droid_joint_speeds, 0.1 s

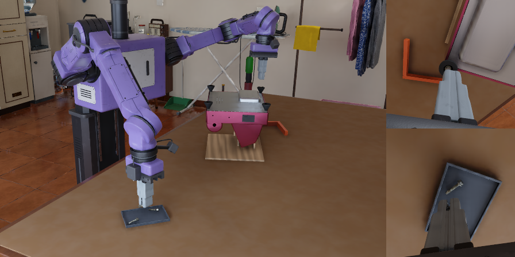R joints 125 15 -6 74 12 -58 93, 586 -386 38, 1 1 -100, 100 -2 1, 3. L joints 124 61 73 98 -26 -127 -144, 488 312 251, -2 -2 -100, -71 -71 3, 0. Torso joints 645. Base. Camera 1325 -1069 587, -61 72 -33, 76 65 1

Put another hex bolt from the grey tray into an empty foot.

[0.55, -0.04, 0.25, 0.70, -0.21, 0.32, -0.61, 1.00, 0.18, -0.21, -0.24, -0.30, 0.52, -0.12, 0.63, 1.00, 0.000, 0.000, 0.000, 0.00]
